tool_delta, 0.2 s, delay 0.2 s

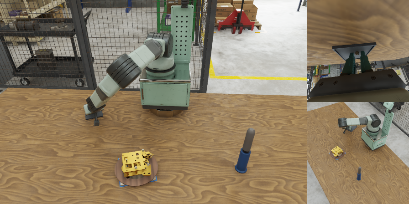R -369 783 1054, -34 69 63, -88 0 -47, 20. Camera 806, -2 57 82, 100 3 0

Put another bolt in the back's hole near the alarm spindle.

R501500501500500500480
